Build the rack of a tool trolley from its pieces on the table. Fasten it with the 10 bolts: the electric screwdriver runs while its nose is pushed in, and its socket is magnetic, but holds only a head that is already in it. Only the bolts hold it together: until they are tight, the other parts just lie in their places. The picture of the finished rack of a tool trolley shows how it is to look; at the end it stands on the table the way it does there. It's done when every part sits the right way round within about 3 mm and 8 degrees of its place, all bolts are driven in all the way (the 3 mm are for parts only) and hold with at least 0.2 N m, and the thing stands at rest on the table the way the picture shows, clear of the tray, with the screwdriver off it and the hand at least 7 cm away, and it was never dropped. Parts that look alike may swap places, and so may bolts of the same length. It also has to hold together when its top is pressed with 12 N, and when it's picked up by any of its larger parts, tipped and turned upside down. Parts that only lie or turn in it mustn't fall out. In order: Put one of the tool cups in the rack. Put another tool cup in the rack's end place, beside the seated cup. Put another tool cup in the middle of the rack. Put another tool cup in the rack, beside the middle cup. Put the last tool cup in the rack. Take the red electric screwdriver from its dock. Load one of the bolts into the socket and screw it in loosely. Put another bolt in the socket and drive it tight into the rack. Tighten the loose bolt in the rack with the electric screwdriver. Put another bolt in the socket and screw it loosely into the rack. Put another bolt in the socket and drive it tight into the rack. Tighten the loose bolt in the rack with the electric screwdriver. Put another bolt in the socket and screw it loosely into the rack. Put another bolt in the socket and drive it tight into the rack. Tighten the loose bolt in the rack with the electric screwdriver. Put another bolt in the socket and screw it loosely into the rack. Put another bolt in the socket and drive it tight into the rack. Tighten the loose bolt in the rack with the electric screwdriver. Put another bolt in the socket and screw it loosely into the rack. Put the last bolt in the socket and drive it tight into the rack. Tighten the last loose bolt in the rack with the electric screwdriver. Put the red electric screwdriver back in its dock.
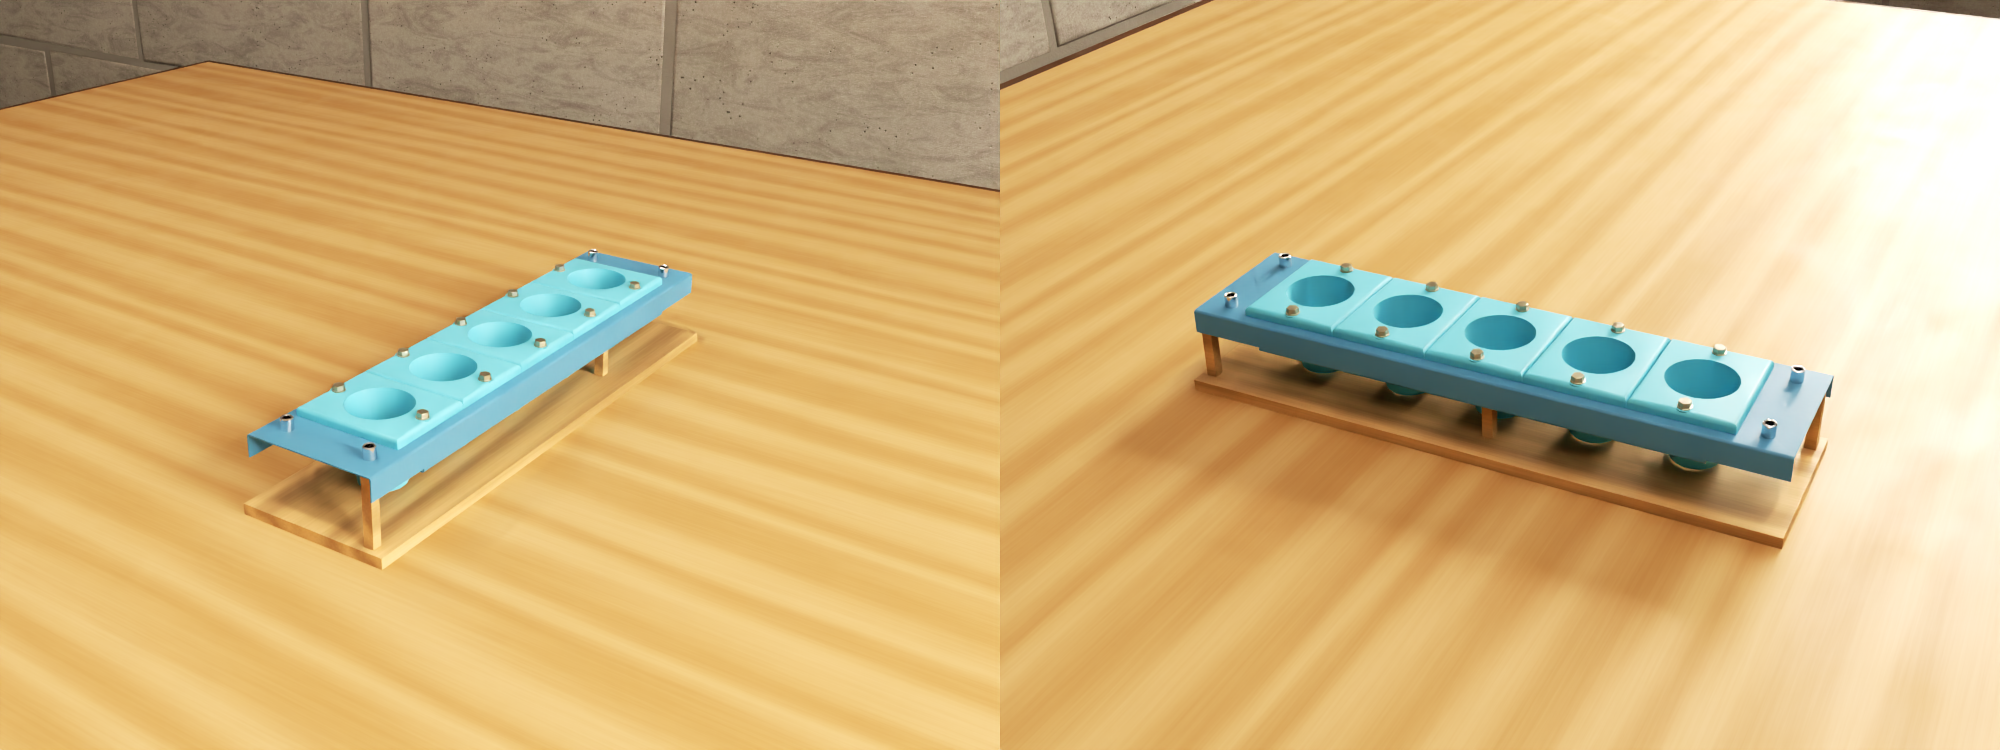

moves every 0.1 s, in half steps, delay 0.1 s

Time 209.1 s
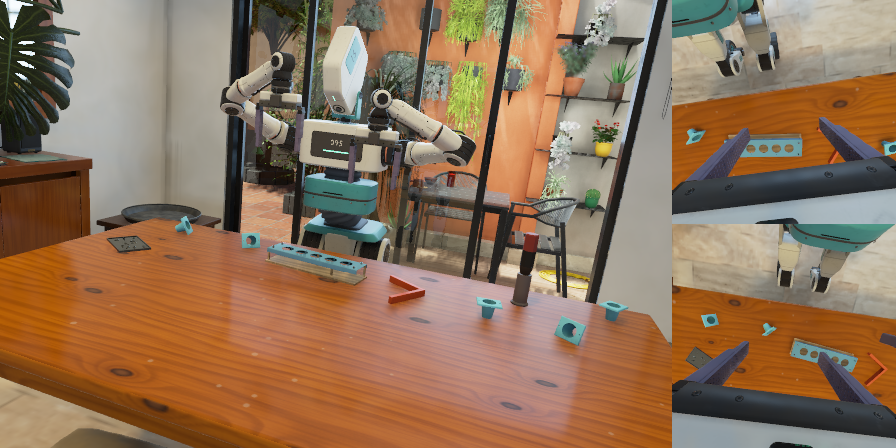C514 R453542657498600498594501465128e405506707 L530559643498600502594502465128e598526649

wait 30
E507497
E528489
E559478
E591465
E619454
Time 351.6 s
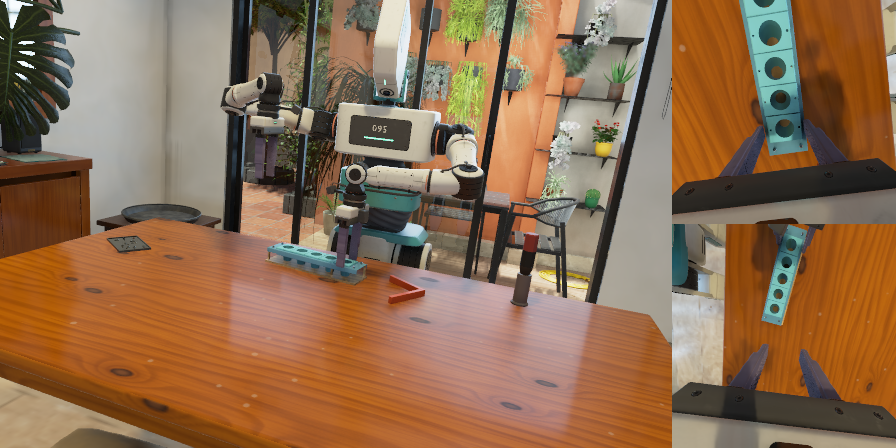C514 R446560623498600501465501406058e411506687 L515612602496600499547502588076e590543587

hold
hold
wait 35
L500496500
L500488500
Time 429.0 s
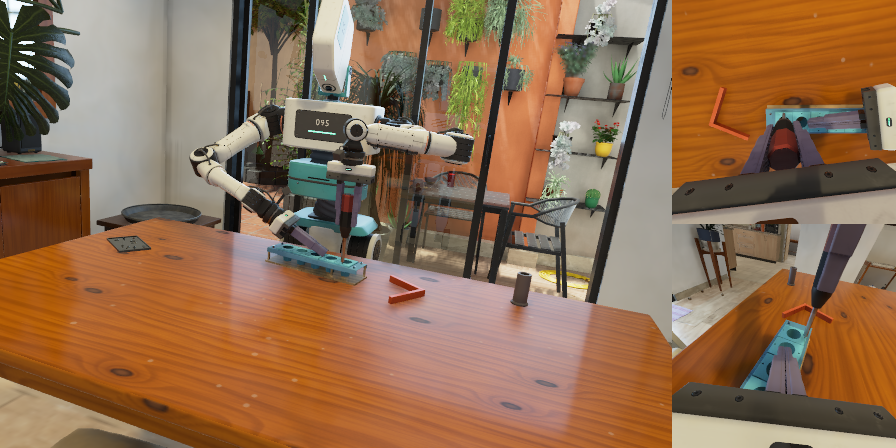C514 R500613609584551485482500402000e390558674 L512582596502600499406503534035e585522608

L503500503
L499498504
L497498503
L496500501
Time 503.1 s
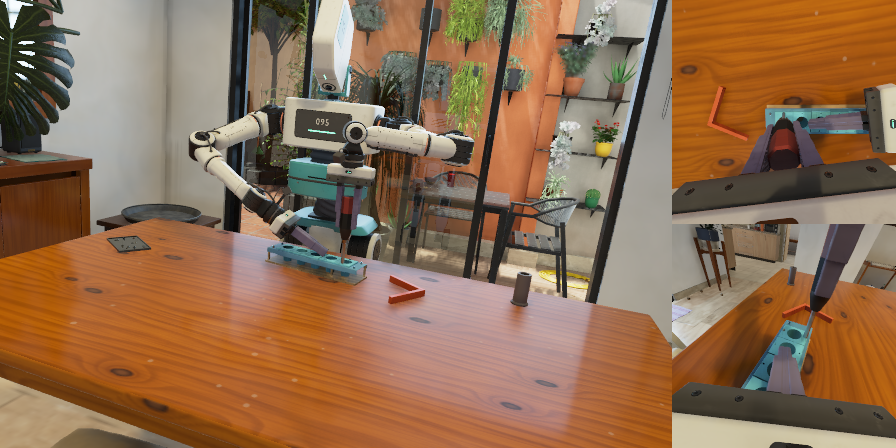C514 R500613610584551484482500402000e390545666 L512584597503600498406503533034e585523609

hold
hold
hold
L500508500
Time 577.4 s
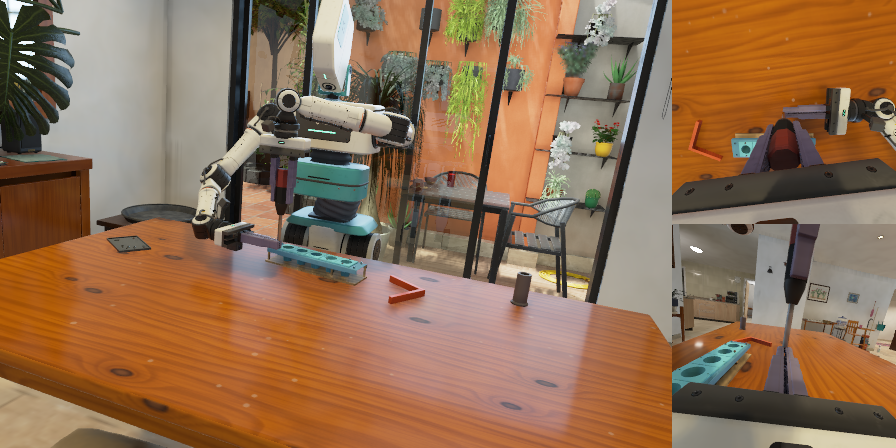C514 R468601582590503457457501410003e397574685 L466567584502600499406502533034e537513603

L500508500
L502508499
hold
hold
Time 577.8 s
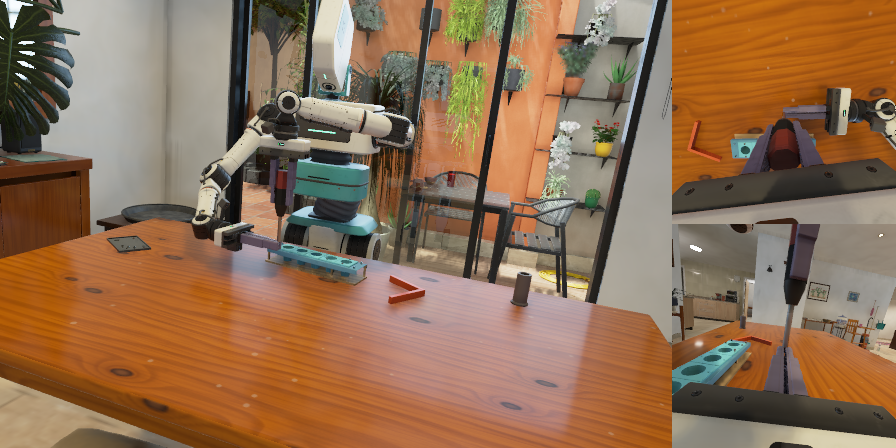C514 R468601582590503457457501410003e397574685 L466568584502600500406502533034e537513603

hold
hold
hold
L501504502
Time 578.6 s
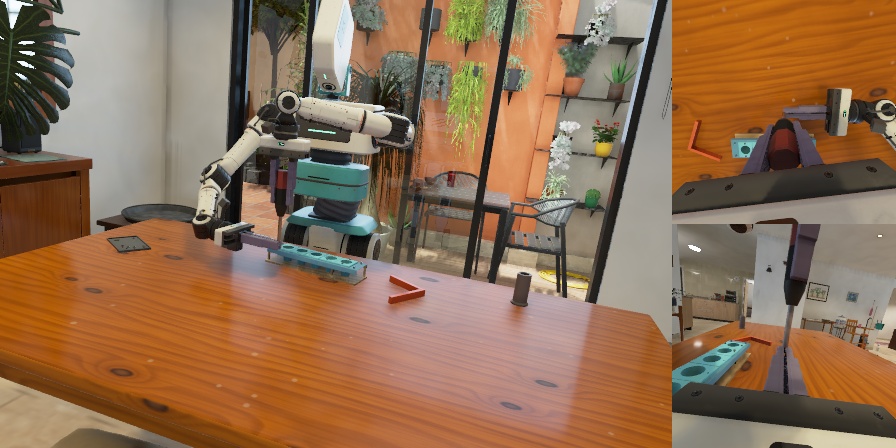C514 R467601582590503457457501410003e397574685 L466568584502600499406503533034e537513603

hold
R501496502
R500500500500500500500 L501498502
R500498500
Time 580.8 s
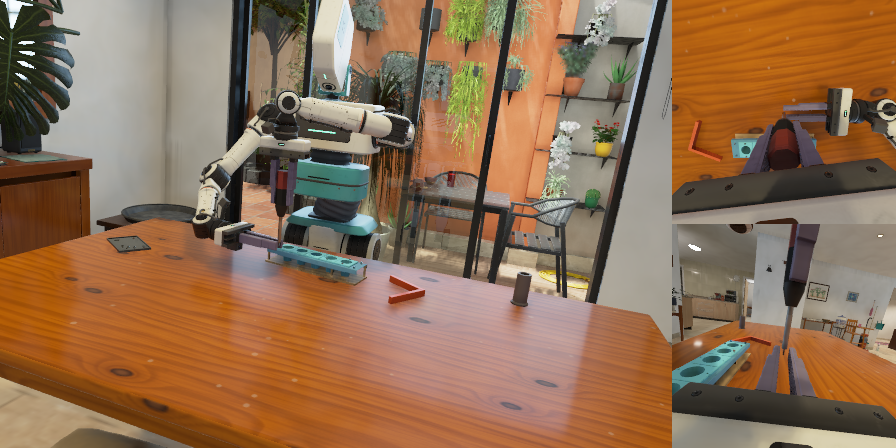C514 R468601582590503457457501410016e397574685 L466568584503600499406503533034e537513603

hold
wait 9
L500492500
L500486500
L501474502
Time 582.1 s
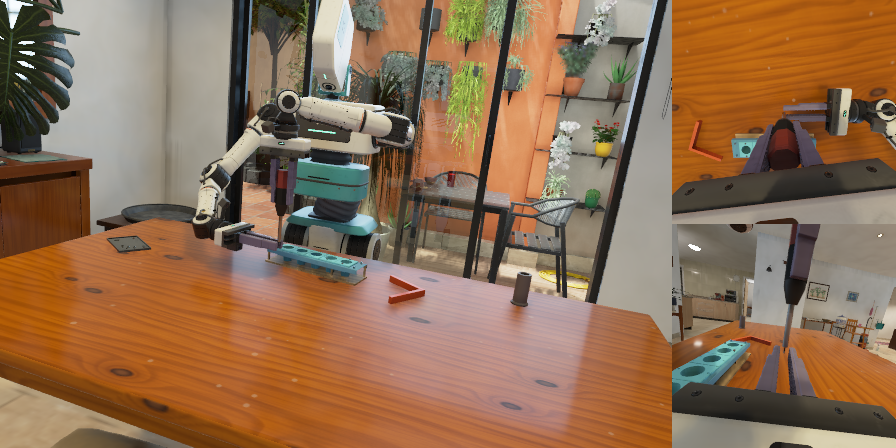C514 R468601582590503457457501410016e397574685 L466567584503600499406503533034e537513603

L503464503
L514466513
R501500502 L530480525
R507500509501498504500 L547496535
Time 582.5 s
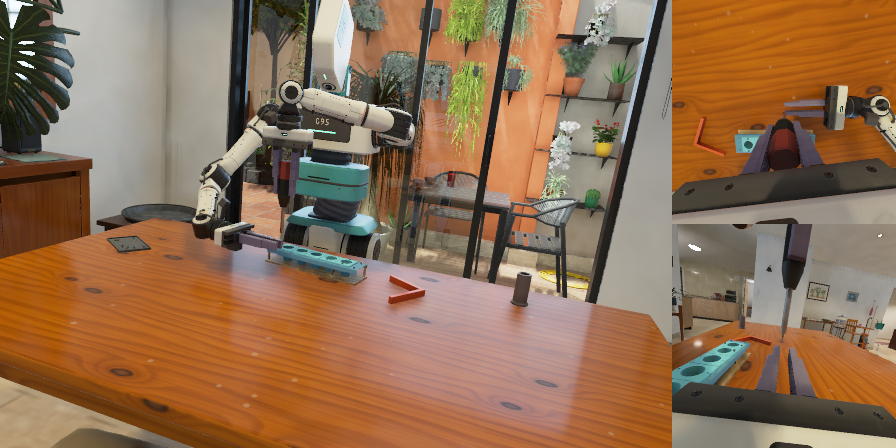C514 R468601582590503457457501410016e397574685 L467561585503600499406503533034e538510603

R514502521503496510500 L560508545
R525502537504492515500 L566514550
R535506552508488523500 L568516550
R542506561509486526500 L568516550
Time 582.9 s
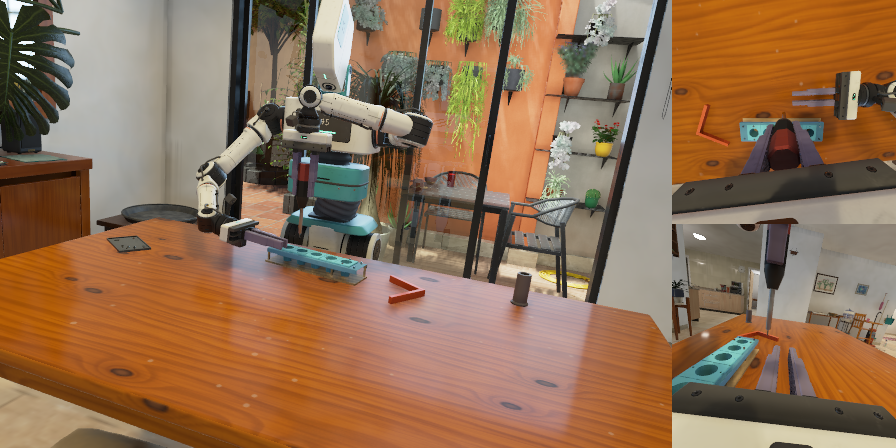C514 R472602588591513461461500408016e393572687 L482563596502600499406503533034e552512601

R543506565510484528500 L568516552
R544506567510482528500 L567514554
R544506567510482528500 L566514552
R541506565509484526500 L563518547
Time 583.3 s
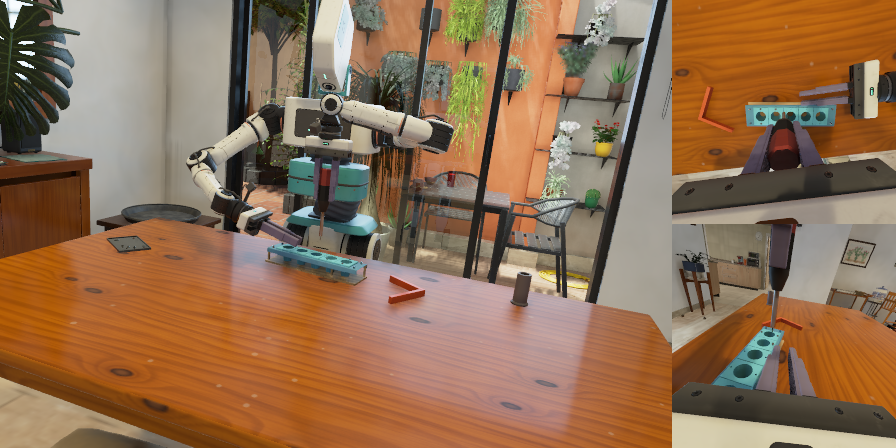C514 R481604603590535474472499404016e384563688 L496567607502600499406502533034e568515603

R538508560509486525497e483444467 L555520541
R528516548508488521496 L537522529
R517524531504492513509 L519522516
R508528514502494506500 L506520507
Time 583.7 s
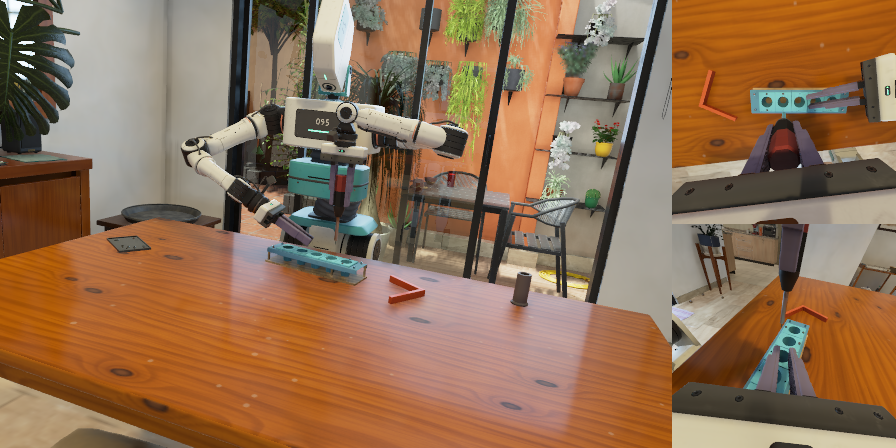C514 R488607615585551484481501402012e380552682 L507572615502600499406503533034e579518606

R503524503501498502497 L501516502
R500518500 L500510500
R500514500500500500497 L502504499
R500510500
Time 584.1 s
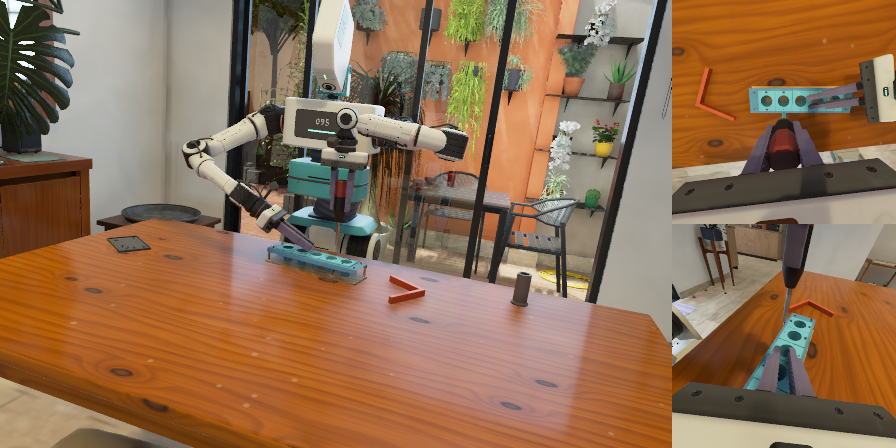C514 R489612616584552486482501402014e381554681 L507575615503600499406503533034e580520606

R500508500500500500497
R500506500500500500497
R500508500
hold
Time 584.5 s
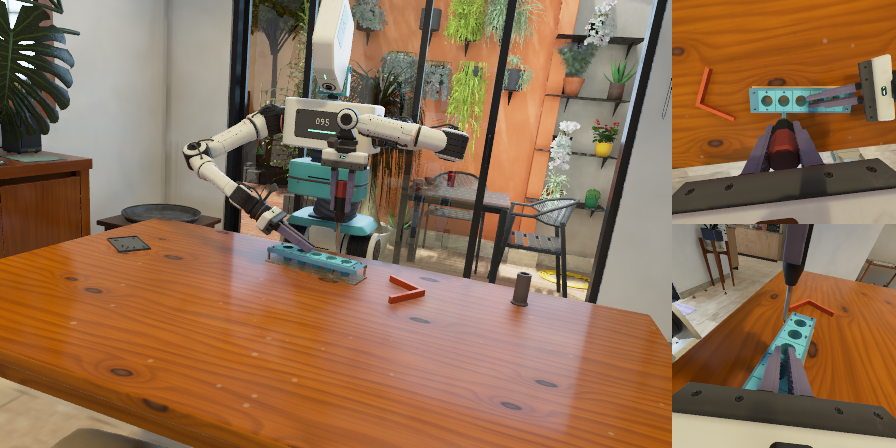C514 R489612616584552486483501402011e382555681 L507576615503600499406503533034e580520606

R499508502501500502497
hold
R498508501501500502497
hold
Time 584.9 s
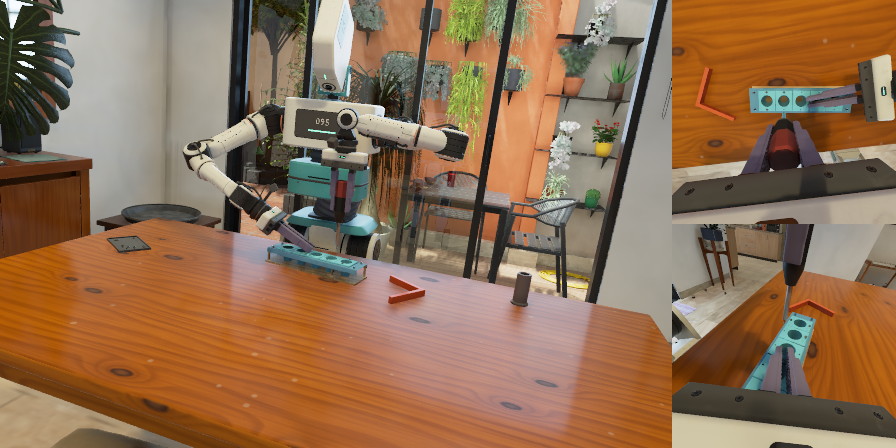C514 R489612616584552485482501402008e382555681 L507576615503600499406503533034e580520606

R499508502
hold
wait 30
L499500498
L496504495
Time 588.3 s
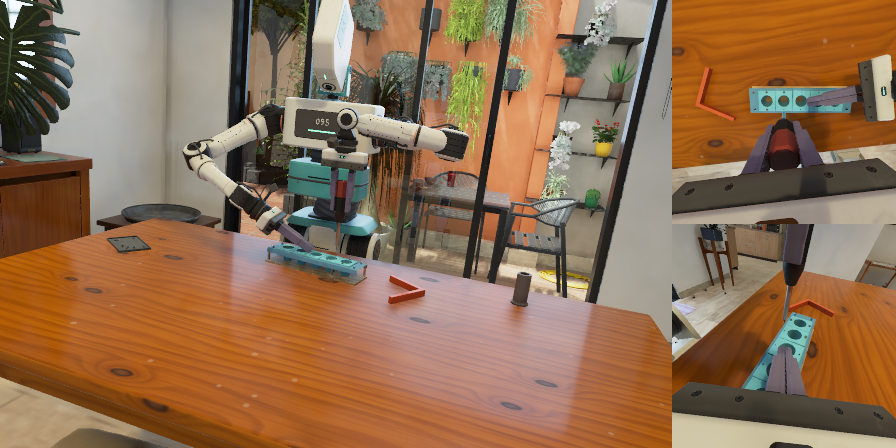C514 R489612616584552485482500402000e382555681 L507576615503600499406503533034e580520606

L496506495
L499508496
L499508498
L500508500
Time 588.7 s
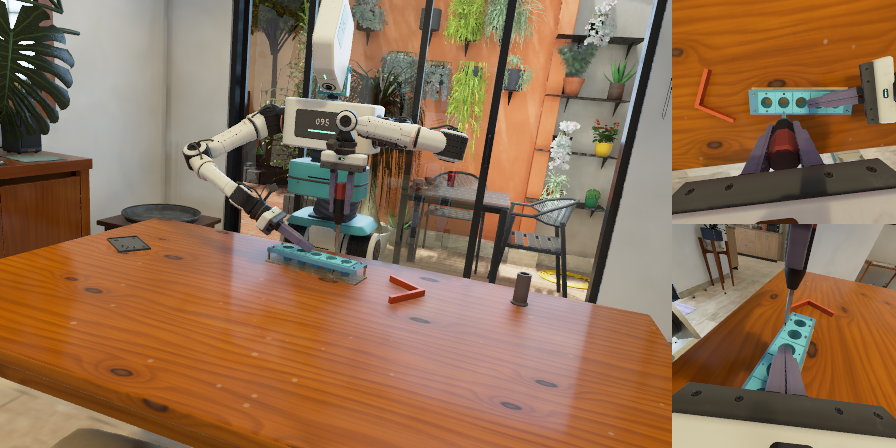C514 R489612616584552485482501402000e382555681 L507577614503600499406503533034e580521606

L500510500
L500508500
L500506500
L499504498
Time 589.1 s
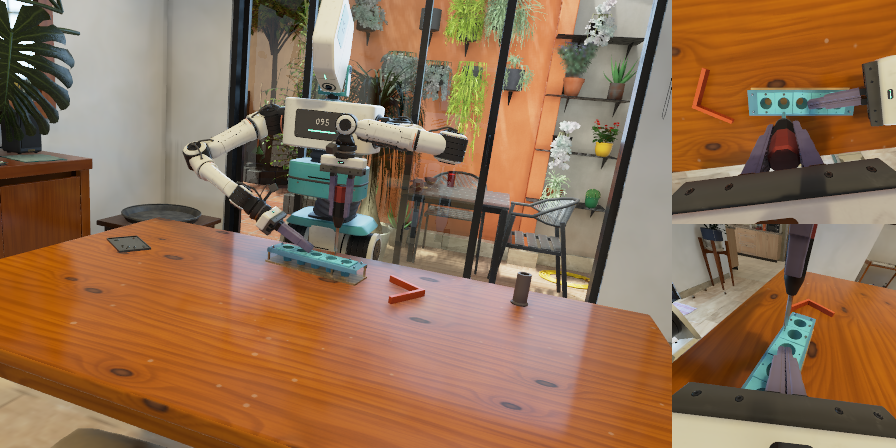C514 R489612616584552485482501402000e382555681 L507580614503600499406503533034e580522606

hold
L501500498
hold
L502498501
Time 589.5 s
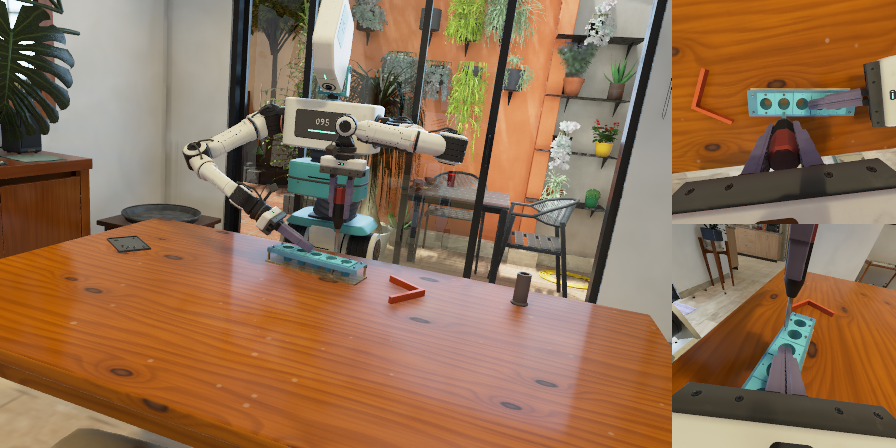C514 R489612616584552485482501402000e382555681 L507580614503600499406503533034e580523606

L501498502
L499500502
hold
L498500501
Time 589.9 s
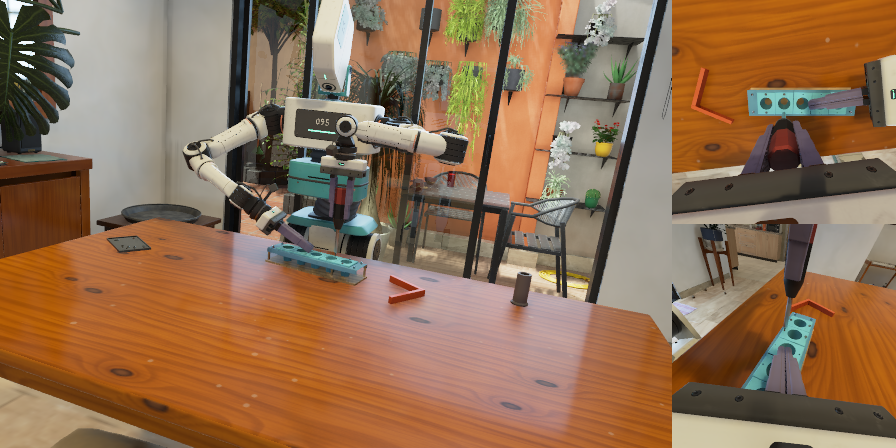C514 R489612616584552485482501402000e382555681 L507581614503600499406503533034e580523606

L498500499
hold
L499502498
L501504498
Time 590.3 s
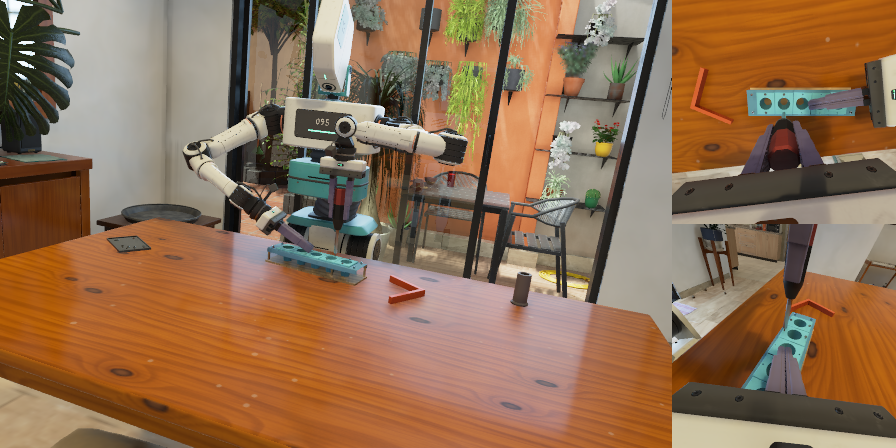C514 R489612616584552485482501402000e382555681 L507581614503600499406503533034e580523606

hold
hold
hold
L502498499
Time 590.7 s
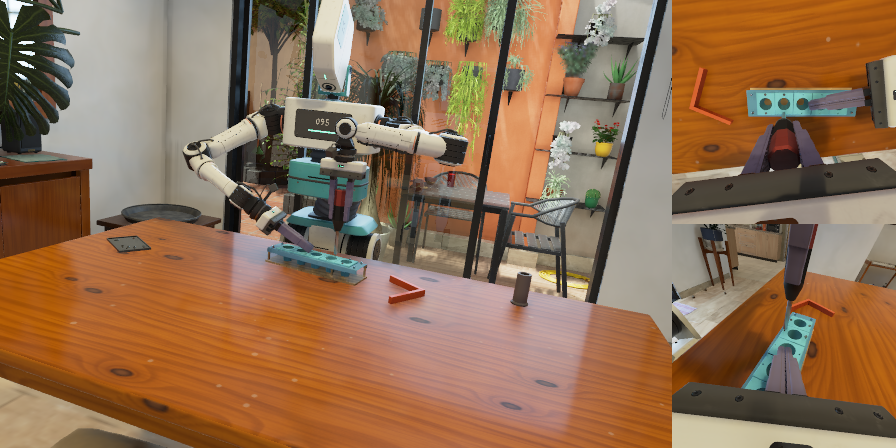C514 R489612616584552485482501402000e382555681 L507582614503600500406503533034e580523606

L502500501
L501500502
L497498503
L496498501
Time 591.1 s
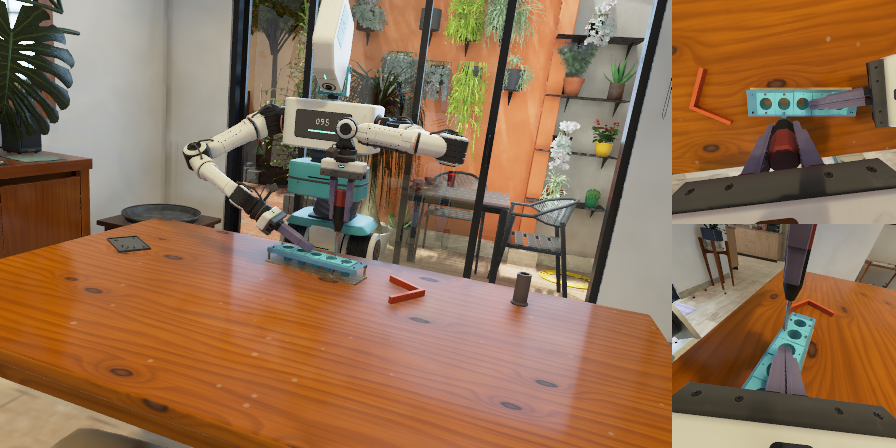C514 R489612616584552485482501402000e382555681 L507582614503600499406503533034e581523607

L497500497
hold
L499498498
L501498498
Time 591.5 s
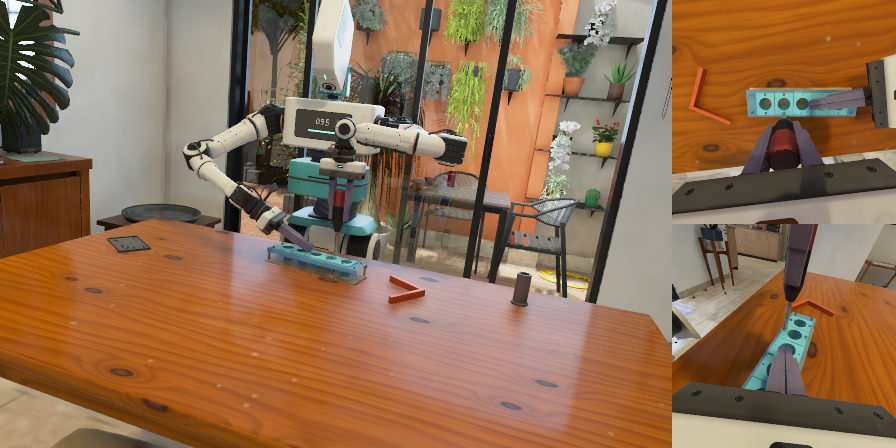C514 R489612616584552485482500402000e382555681 L507582614503600500406503533034e580524606

hold
L502500499
L502500501
L501500502
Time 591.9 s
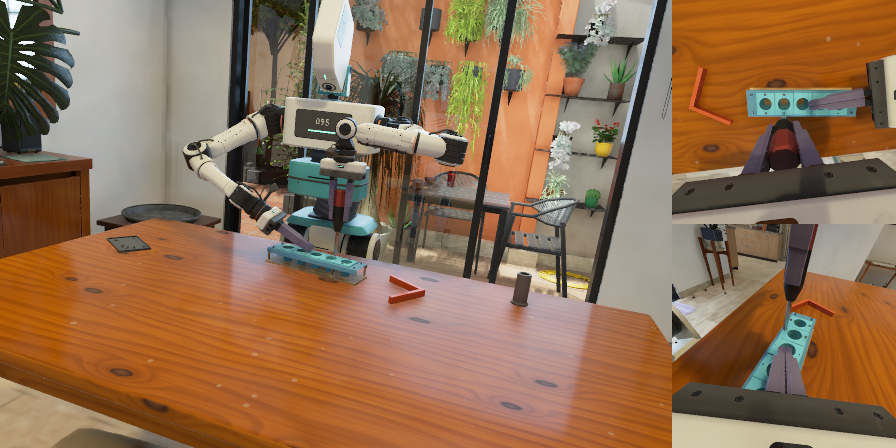C514 R489612616584552485482500402000e382555681 L507582614503600500406503533034e580524607

L498500501
hold
L498502499
L499504498
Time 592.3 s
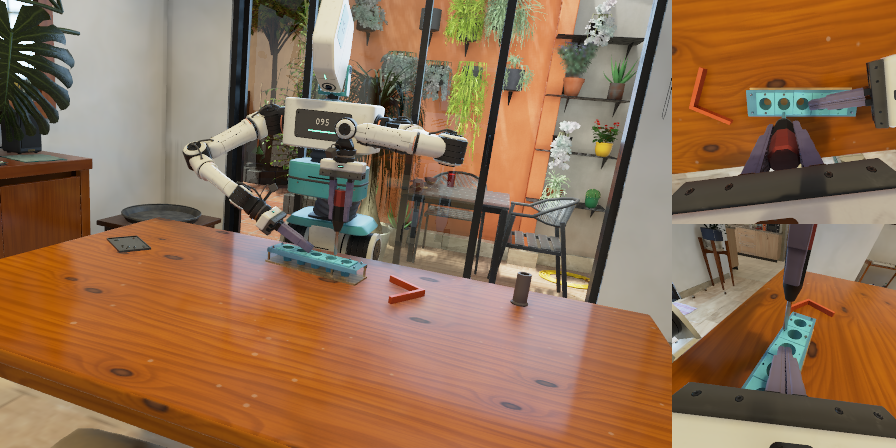C514 R489612616584552485482501402000e382555682 L507582614503600499406503533034e580524606

L499506498
L502508499
L502508499
L500508500
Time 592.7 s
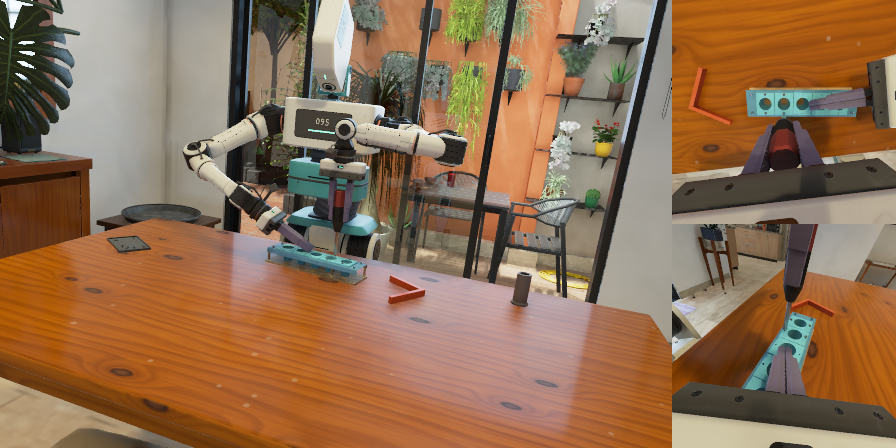C514 R489612616584552485482500402000e382555681 L507583614503600500406503533034e580524606

hold
hold
hold
hold
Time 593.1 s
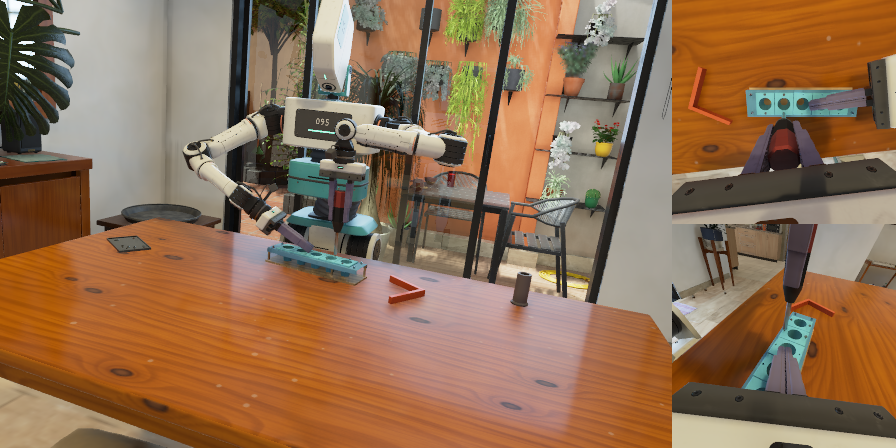C514 R489612616584552485482500402000e382555681 L507583614503600499406503533034e580524606

hold
hold
L502508499
hold
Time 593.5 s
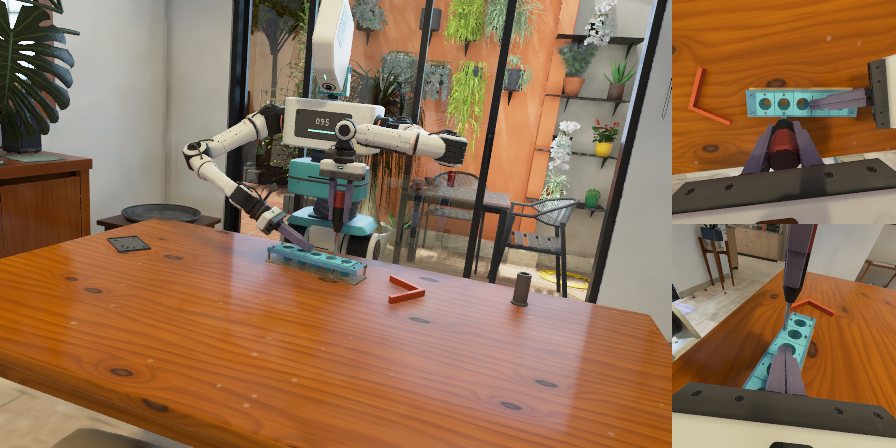C514 R489612616584552485482500402000e382555681 L507583614503600499406503533034e580524606

hold
R500508500 L499506498
hold
hold
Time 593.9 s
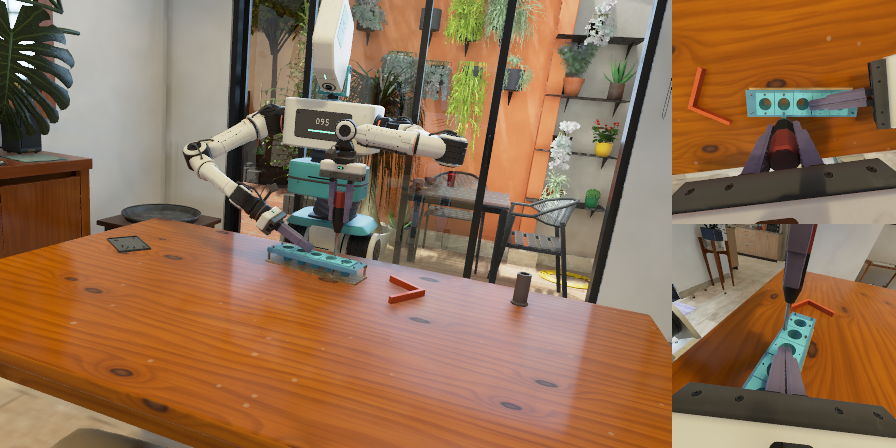C514 R489612616584552485482500402000e382555681 L507583614503600500406503533034e580524606

hold
hold
hold
hold
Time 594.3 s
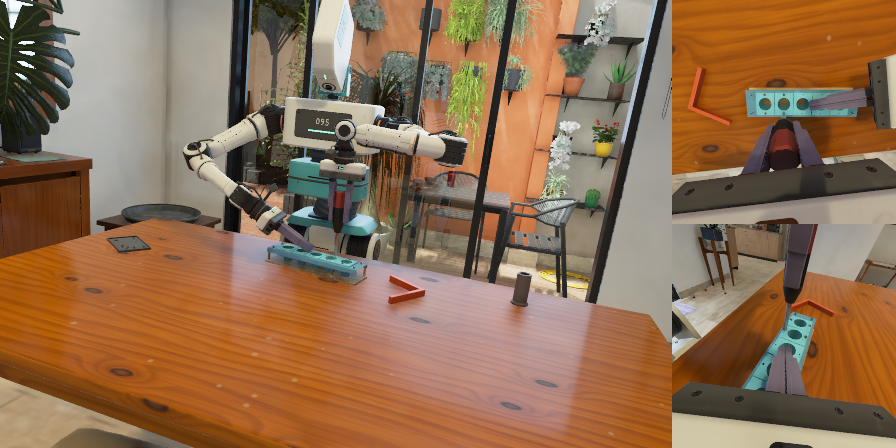C514 R489612616584552485482500402000e382555681 L507583614503600500406503533034e580524606

L500506500
hold
hold
hold
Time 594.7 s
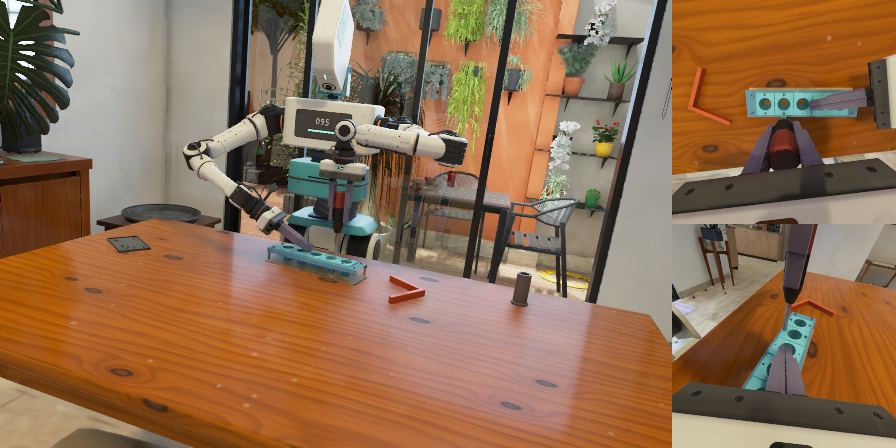C514 R489612616584552485482501402000e382555681 L507583614503600499406503533034e580524606

hold
hold
L499506498
hold
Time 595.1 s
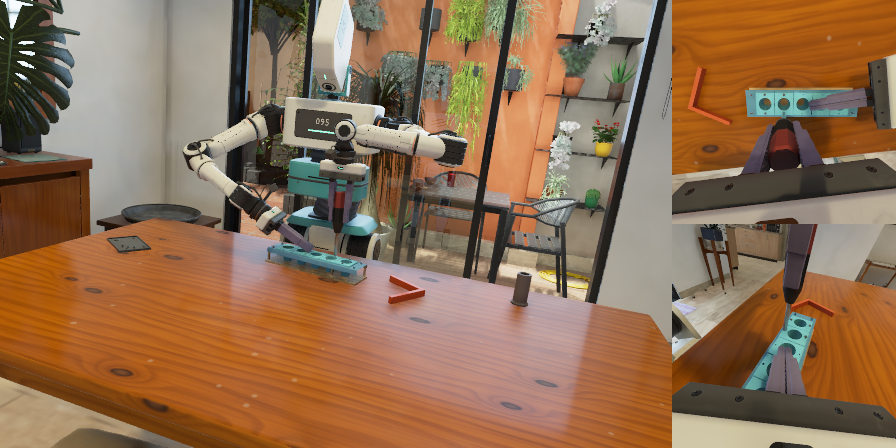C514 R489612616584552485482501402000e382555681 L507583614503600499406503533034e580524606

hold
L500506500
hold
hold
